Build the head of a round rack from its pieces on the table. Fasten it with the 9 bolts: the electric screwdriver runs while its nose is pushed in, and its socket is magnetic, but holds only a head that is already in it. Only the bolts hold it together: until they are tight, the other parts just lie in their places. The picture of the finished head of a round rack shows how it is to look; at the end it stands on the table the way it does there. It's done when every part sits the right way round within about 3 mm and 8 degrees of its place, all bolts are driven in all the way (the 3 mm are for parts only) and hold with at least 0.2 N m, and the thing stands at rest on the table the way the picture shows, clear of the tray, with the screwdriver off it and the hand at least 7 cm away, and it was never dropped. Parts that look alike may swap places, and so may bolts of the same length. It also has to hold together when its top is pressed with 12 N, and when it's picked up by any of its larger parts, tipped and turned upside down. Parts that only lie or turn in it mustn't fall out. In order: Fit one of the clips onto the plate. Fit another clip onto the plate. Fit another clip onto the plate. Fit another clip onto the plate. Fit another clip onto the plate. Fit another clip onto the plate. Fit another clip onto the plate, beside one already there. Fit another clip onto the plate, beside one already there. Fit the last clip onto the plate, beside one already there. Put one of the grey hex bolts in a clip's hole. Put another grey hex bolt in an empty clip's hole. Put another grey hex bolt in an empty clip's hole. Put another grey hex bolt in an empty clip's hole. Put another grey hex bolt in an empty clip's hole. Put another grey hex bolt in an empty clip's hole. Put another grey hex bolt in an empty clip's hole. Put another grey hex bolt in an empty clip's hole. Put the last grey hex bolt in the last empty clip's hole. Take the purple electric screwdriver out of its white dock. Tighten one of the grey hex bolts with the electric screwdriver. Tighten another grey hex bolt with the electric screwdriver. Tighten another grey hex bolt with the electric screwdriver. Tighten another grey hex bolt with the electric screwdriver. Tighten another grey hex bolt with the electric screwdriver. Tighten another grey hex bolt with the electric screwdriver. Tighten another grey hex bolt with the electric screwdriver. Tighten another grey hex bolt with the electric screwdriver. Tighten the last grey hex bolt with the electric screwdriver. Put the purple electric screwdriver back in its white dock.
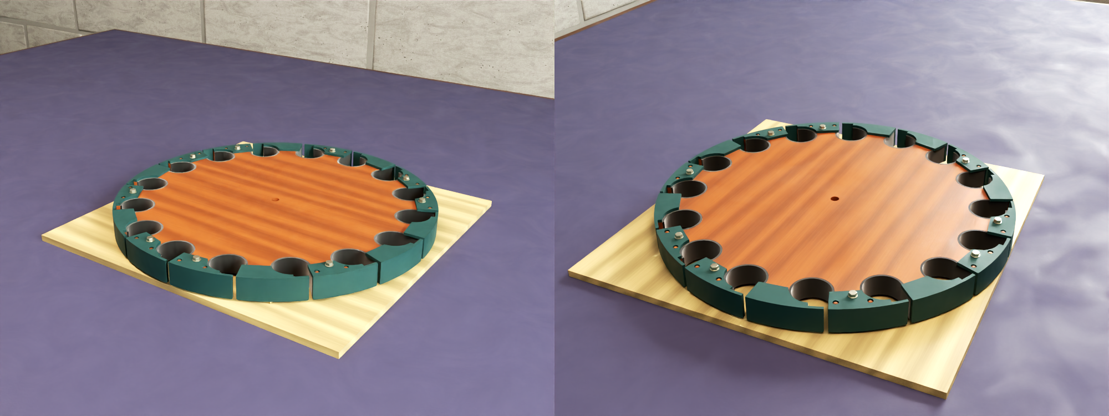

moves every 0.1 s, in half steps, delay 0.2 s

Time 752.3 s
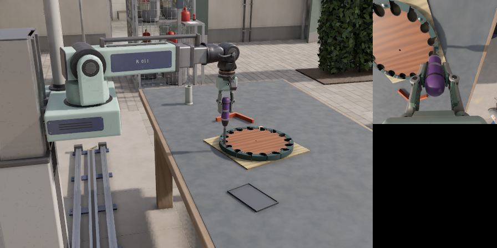C521 R538635638499600500402499480031e515578629

R540450444
R556464424
R565480414
R561496416
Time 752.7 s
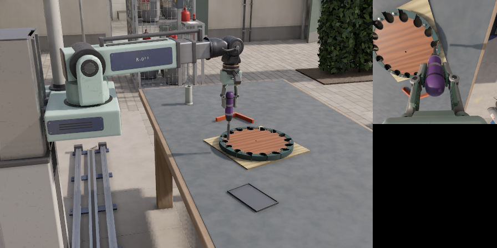C521 R543628631499600500402499480031e520572623

R552512428
R535524447
R519526469
R509518484
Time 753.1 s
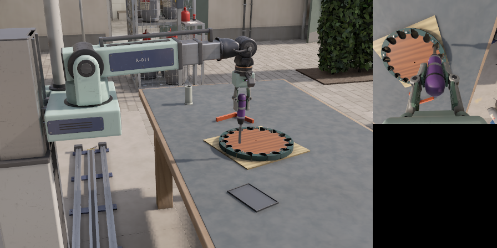C521 R553629619499600500402499480031e528573613

hold
hold
hold
hold
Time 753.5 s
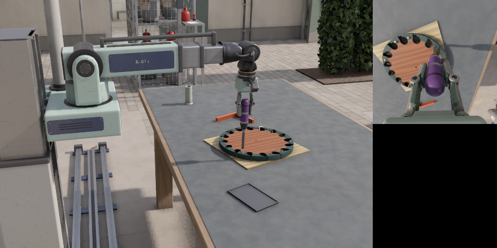C521 R554631617499600500402499480031e529575612

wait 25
R500502500
R502506499501500502500
R502510499
R502512499
R502510499
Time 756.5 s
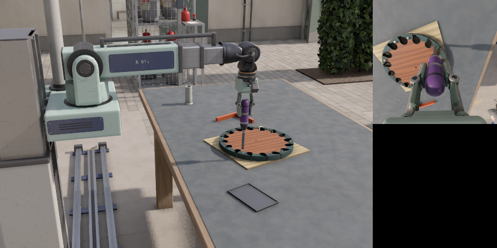C521 R554632617499600500402499480031e529575611

R500508500
R500506500
R498504501497500499500
hold
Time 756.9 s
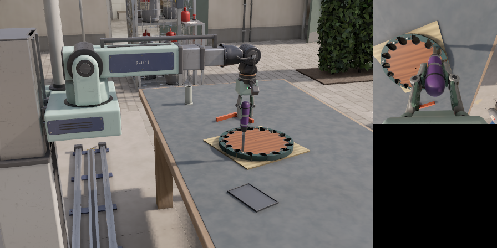C521 R554634617498600500402499480031e530577611

R500504500
R500504500
R500508500
R500510500
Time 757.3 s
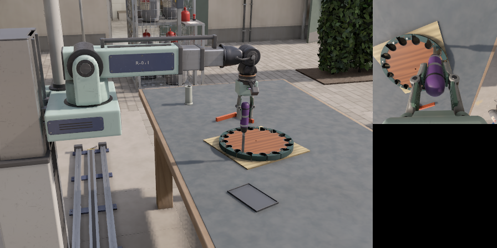C521 R554635617499600499402499480031e529577612

hold
hold
R500506500
hold
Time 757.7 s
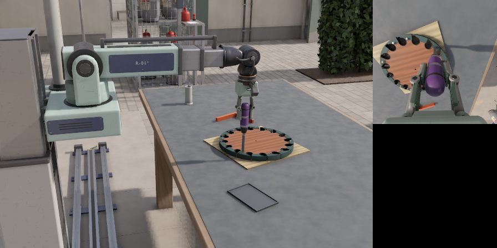C521 R554635617499600499402499480031e529578612

hold
R500506500
hold
hold
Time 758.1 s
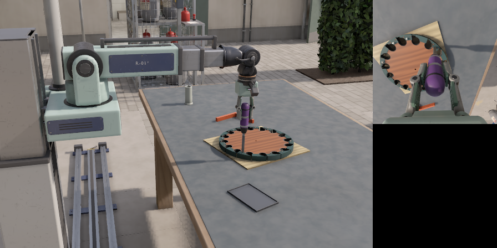C521 R554635617499600499402499480031e529578612

R500506500
R500508500
hold
hold
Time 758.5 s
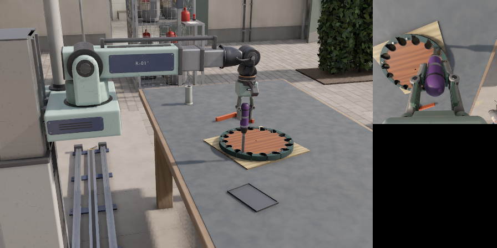C521 R554635617499600499402499480031e529578612

hold
hold
hold
hold
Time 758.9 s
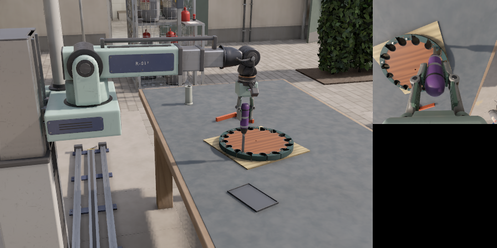C521 R554636617499600499402499480031e530578612

hold
R500506500
hold
hold
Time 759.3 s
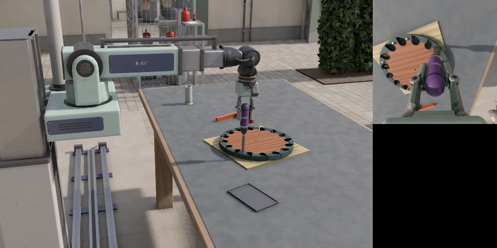C521 R554636617499600499402499480031e530578612

hold
R500506500
hold
R500508500
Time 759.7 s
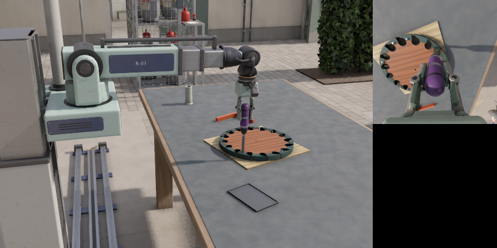C521 R554636617499600499402499480031e530578612

hold
hold
hold
hold
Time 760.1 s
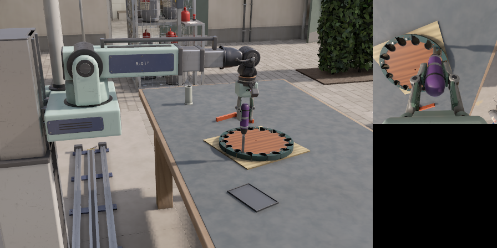C521 R554636617499600499402499480031e530579612

hold
hold
R500508500
hold
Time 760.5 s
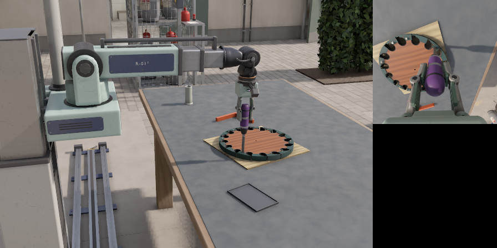C521 R554636617499600499402499479031e530579612

hold
R500506500
hold
hold
hold
R500508500
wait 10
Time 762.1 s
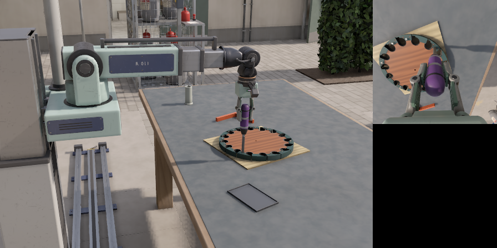C521 R554636617499600499402499480031e530579612

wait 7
R500504500
R501484502
R508464502
R531452499
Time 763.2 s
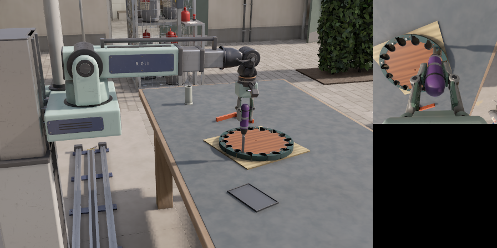C521 R554636617499600499402499480031e530578612

R560448492502500499500
R589458483
R605472479502500499500
R605488479502500499500
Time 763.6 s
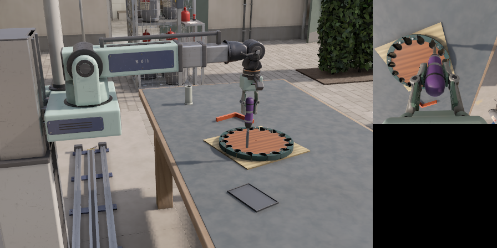C521 R562628616499600500402499480031e537572611

R593502483
R569518485
R545528491
R522524495
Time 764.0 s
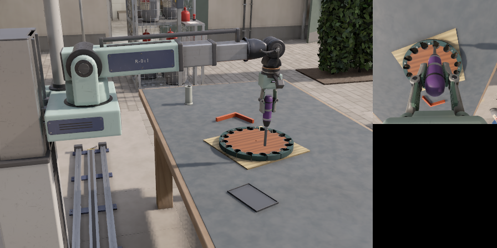C521 R578628613499600501402499480031e553572609

hold
hold
hold
hold
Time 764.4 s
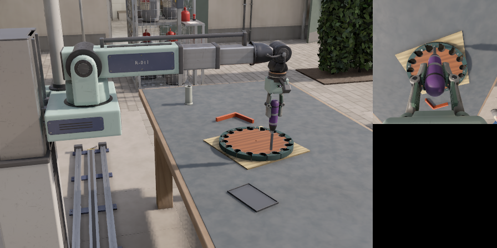C521 R580631612499600500402499480031e555574608

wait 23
R500502500
R501506502
R502510504498500501500
R502510504
R501510502
R500510500
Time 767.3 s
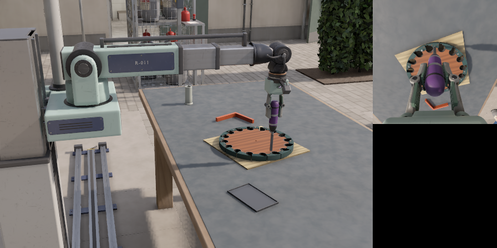C521 R581632612499600500402499480031e556576609

R500508500
R498504501
R496502500501500497500
R496504500
